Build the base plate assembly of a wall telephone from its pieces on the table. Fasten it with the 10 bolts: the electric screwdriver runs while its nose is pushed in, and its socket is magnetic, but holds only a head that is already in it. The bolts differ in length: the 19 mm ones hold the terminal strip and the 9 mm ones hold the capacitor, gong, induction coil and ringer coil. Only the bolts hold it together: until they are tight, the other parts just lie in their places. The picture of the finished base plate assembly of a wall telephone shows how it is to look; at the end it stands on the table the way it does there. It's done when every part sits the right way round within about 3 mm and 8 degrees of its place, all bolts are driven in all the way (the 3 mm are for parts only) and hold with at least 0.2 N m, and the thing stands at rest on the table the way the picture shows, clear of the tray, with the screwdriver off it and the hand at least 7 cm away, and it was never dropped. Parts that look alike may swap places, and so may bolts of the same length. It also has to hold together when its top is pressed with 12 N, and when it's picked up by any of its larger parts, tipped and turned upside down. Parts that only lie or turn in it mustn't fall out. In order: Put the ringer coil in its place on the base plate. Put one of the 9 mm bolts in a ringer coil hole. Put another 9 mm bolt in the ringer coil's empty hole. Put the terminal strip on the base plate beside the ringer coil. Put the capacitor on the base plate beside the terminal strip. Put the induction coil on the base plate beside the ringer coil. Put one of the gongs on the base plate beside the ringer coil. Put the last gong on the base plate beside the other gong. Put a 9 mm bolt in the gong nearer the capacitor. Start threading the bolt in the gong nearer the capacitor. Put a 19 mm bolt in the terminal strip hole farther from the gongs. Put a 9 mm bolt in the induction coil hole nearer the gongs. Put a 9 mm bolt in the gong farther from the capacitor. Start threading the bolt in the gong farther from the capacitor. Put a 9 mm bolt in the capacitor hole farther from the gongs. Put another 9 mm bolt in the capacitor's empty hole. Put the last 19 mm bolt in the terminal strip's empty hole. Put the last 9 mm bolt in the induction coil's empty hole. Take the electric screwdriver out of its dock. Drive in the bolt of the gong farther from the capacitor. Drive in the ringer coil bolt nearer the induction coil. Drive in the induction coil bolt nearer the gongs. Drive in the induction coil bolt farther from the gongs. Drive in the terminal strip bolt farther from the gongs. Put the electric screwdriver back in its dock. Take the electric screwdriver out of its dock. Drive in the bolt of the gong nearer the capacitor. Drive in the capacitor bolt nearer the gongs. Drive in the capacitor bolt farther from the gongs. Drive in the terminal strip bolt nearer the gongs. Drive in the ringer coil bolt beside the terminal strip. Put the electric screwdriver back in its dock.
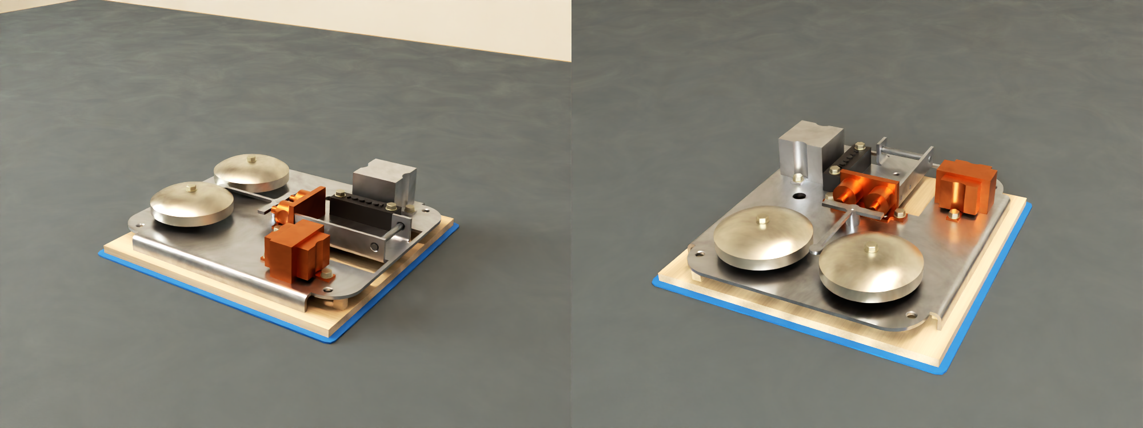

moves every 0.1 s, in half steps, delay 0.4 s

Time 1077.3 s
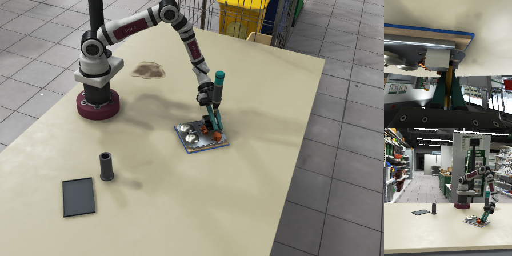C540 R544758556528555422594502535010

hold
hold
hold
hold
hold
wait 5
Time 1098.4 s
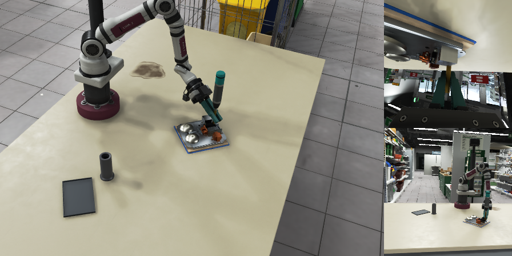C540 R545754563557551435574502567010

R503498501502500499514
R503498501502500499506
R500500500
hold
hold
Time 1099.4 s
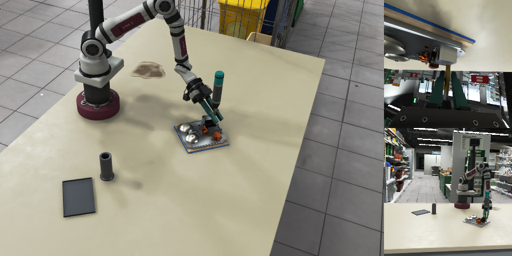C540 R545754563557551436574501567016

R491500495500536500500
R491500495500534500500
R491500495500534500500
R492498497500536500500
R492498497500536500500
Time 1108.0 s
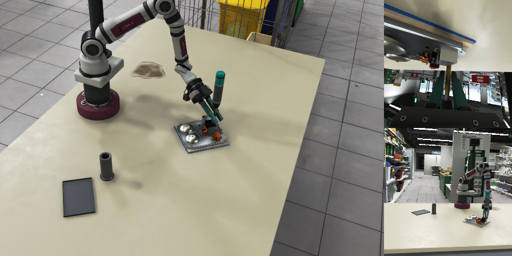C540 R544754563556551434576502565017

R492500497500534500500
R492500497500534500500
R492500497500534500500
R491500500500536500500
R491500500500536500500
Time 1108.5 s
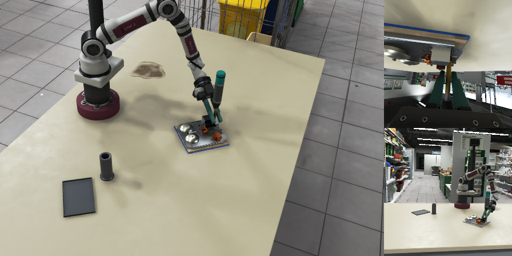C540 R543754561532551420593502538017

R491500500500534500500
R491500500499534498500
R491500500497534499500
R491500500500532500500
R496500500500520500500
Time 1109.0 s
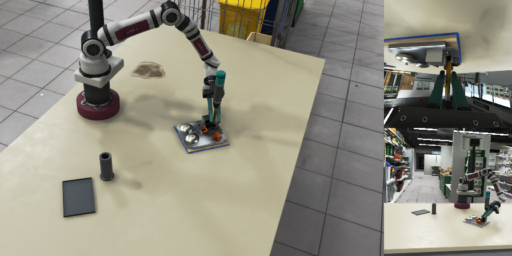C540 R540754561503551414600502505017

hold
hold
R500500500
hold
hold
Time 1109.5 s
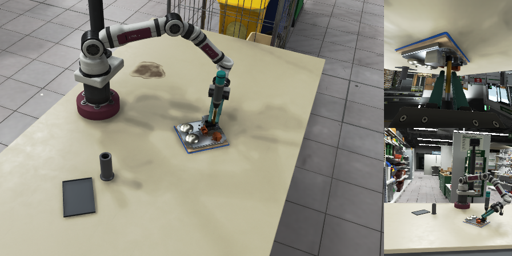C540 R538754561481551416598501479017

hold
hold
hold
hold
R500500500500500500484
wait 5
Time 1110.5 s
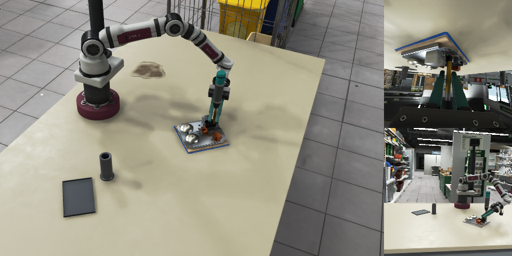C540 R538754561482551416598501479017

R502500499500494500500
R506500499500480500500
R508500499500470500500
R508500499500466500500
R508500499501466502500
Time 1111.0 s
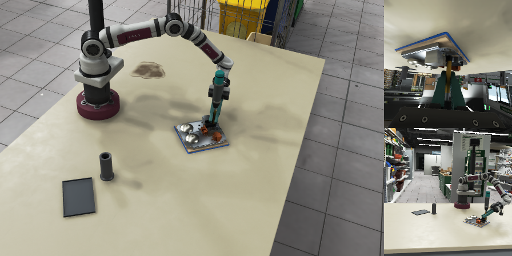C540 R538754561482551416598501480010

R509500500501466502500
R507498501498466501500
R507498501498468501500
R507498501500468500500
R508498503500466500500
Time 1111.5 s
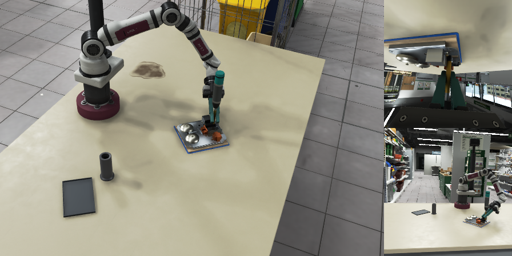C540 R540754561508551414599502510010

R508498503500466500500
R508498503500466500500
R508498503500466500500
R508498503498468501500
R506498504500474500500
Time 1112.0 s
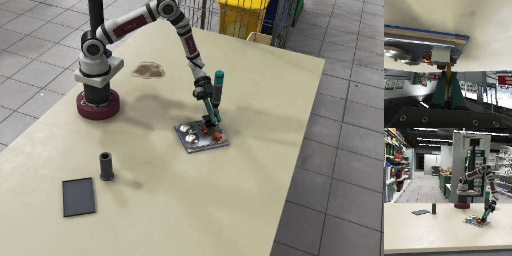C540 R543754562536551422590501543010

R503498503500486500500
R503498501500496500500
hold
hold
hold
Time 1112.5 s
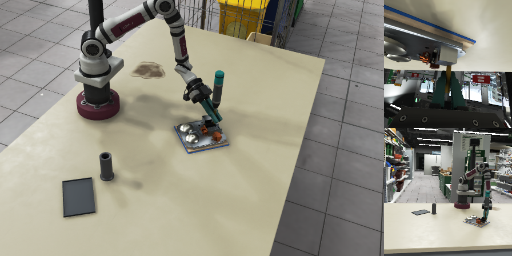C540 R544754563557551435574501567010

R502498499499500498515
R502498499499500498506
hold
hold
hold
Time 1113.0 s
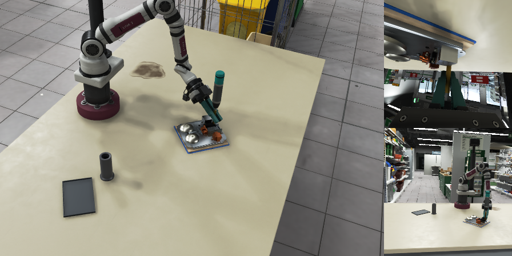C540 R545754563557551436574502567010

hold
R497500499500506500500
R496500495500520500500
R494500496500532500500
R492500497500536500500
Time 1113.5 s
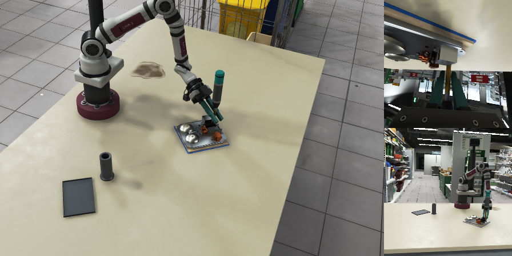C540 R545754563557550436574502567016

R491500495500536500500
R492500497500534500500
R492500497500534500500
R492500497500536500500
R492500497500536500500
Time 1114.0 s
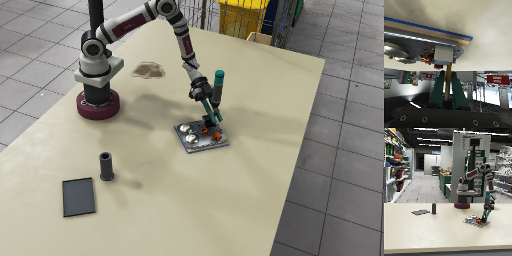C540 R543753562540550424588501548016

R492500497500534500500
R493500499500534500500
R493500499500534500500
R491500500500534500500
R491500500500534500500
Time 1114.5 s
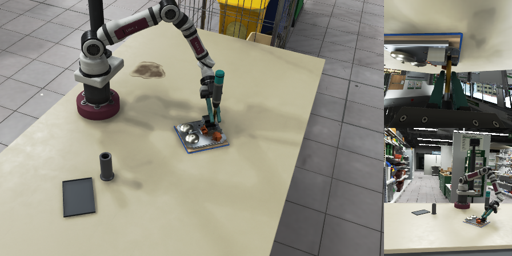C540 R541754561513551415599501515016

R493502499500528500500
R496502500500514500500
hold
hold
hold
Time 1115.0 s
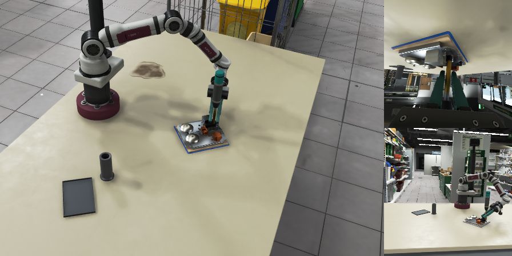C540 R538754561484551415599502483016

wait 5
R500500500500500500484
hold
hold
hold
hold
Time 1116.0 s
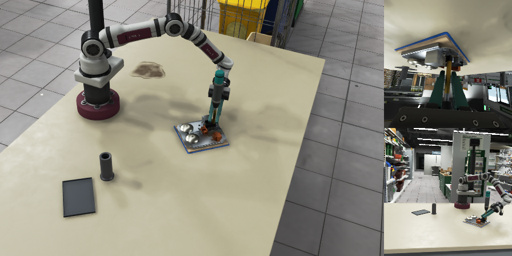C540 R538754561481551416598502479016

R504500498500490500500
R506500499500476500500
R508500499497468499500
R509500500498466501500
R509500500500466500500
R509500500500466500500
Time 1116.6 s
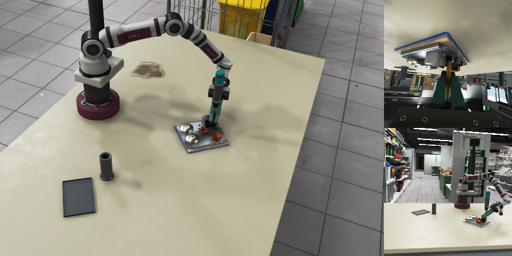C540 R538754561484551416598502483010

R509500500500468500500
R507498501500468500500
R508498503498466501500
R510498502498466501500
R508500503501466502500
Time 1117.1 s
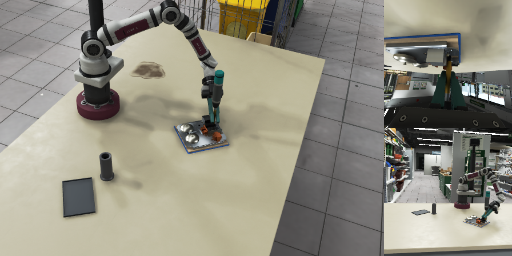C540 R541754561513551415599501516010

R506500504500468500500
R506500504500468500500
R506500504500466500500
R503500503500476500500
R501500502500490500500
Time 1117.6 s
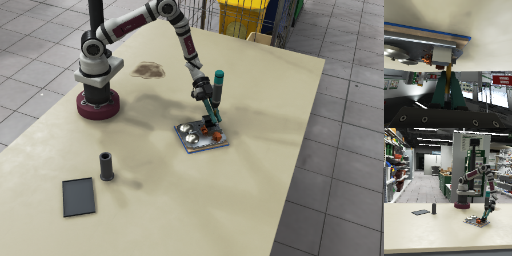C540 R543754562540551424588501547010

hold
hold
hold
R500500500501500502514
R500500500501500502506
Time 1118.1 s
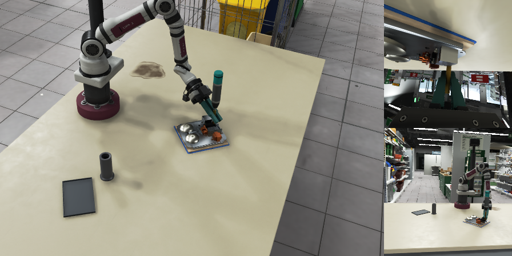C540 R545754563558550436574501567010

hold
hold
hold
hold
hold
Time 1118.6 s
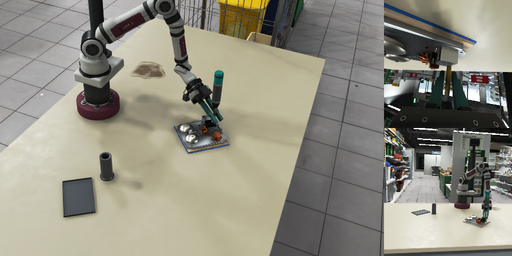C540 R545754563557551436574501567024

R497500499499510498500
R494498496499526498500
R493498494500534500500
R493500494501534502500
R493500494500534500500
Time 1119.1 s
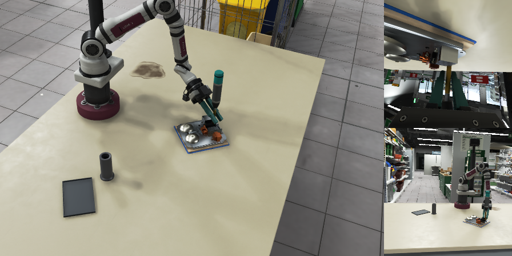C540 R544754563557551436574501567016

R492500497500536500500
R492500497500536500500
R492500497500534500500
R493498499500534500500
R491500500498536501500
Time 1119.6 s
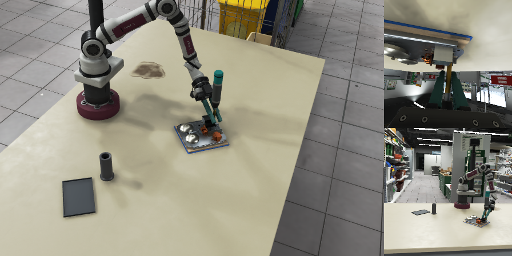C540 R543754561537551422590501543016

R491500500498534501500
R491500500500534500500
R493502499500534500500
R493502499500534500500
R494500501500524500500
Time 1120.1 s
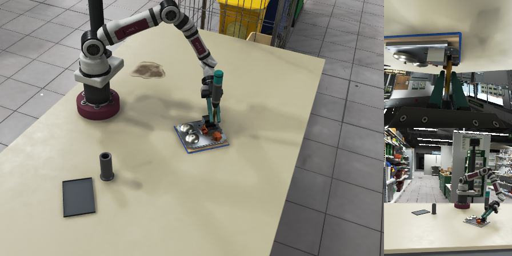C540 R540754561508551414599502510016

hold
hold
hold
hold
hold
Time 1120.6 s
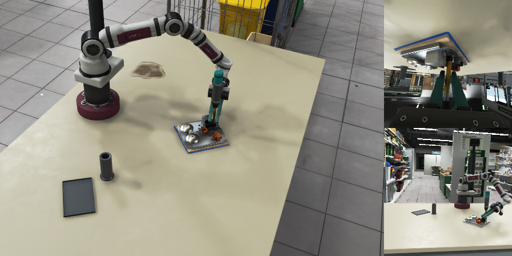C540 R538754561482551416598502480016

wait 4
R500500500500500500484
hold
hold
hold
R500500500500498500500
R502500499500484500500
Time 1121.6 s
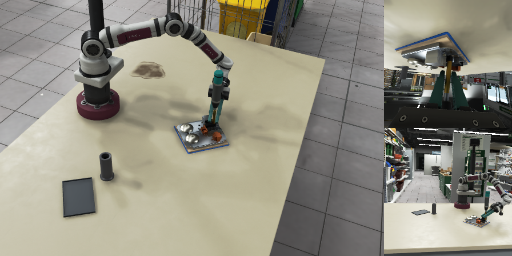C540 R538754561482551416598502480016

R505500498500470500500
R506500499500466500500
R506500499498466501500
R507498501499466503500
R509498500501466502500
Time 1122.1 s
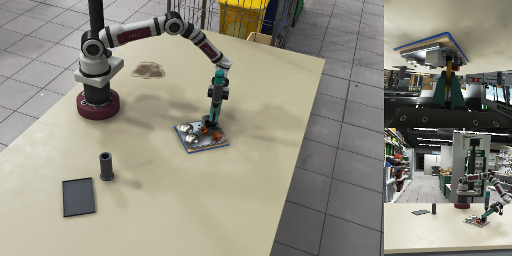C540 R538754561487551415599501485010

R509498500501468502500
R507498501498466501500
R508498503499466498500
R508498503500466500500
R508498503500466500500
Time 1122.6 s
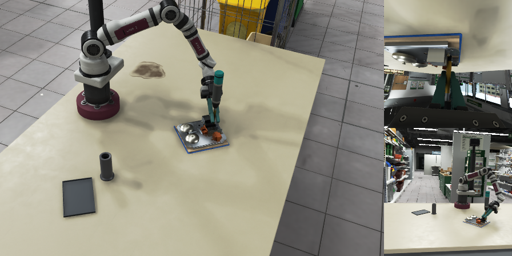C540 R541754561516551415598501519010

R509498505500466500500
R509498505500466500500
R506498504500470500500
R503498503500484500500
hold
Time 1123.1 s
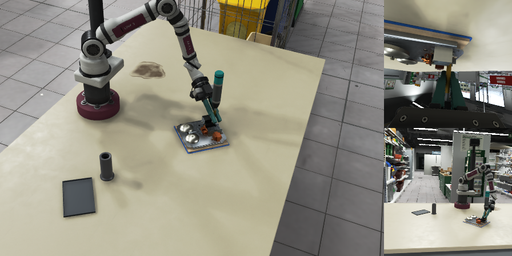C540 R543754562543551425586501550010

hold
hold
hold
R502498499502500499514
R502498499500500500507
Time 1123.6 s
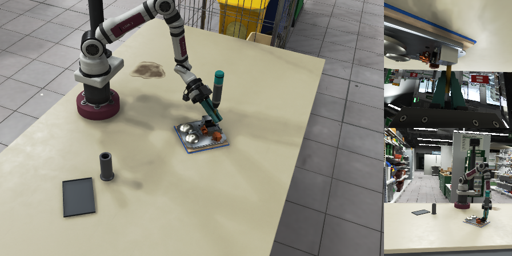C540 R545754563557551435574502567010

R500500500
hold
hold
hold
R500500500500502500500
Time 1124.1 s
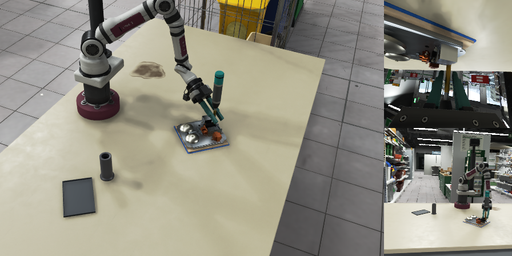C540 R545753563557551436574502567024

R497500497500516500500
R494498496500530500500
R494500496500534500500
R491502495500536500500
R492500497500536500500
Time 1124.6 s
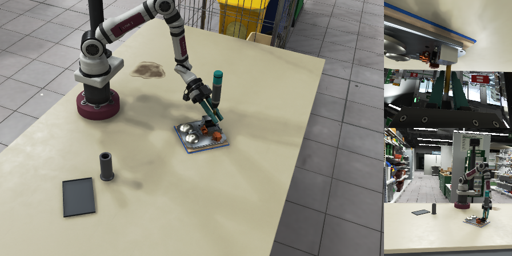C540 R545754563557551435575502567017

R492500497500534500500
R492500497500534500500
R490500498500536500500
R490498498500536500500
R493500499499534498500
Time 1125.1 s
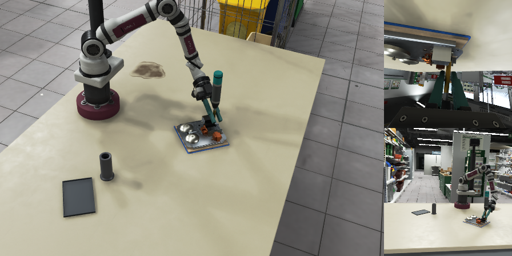C540 R543754561534551421592502540017

R491500500499534498500
R490500498500534500500
R492500497500534500500
R493502499500530500500
R496502500500518500500
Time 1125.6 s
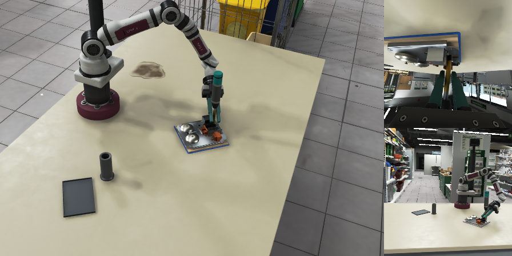C540 R540754561506551414600501507017

R498500501
hold
hold
hold
hold
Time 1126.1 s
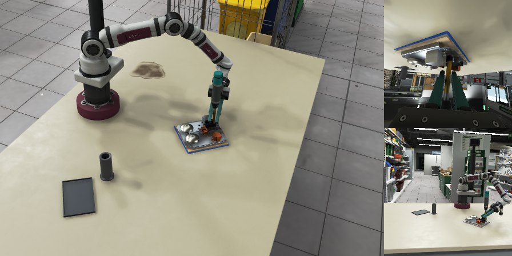C540 R538754561482551416598502479017

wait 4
R500500500500500500484
hold
hold
hold
R502500499500494500500
R505500498501478502500
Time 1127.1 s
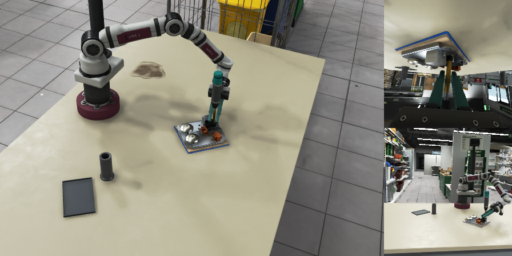C540 R538754561482551416598501479017

R508500499499468503500
R509500500498466501500
R509500500500466500500
R507500501500466500500
R508498503500468500500
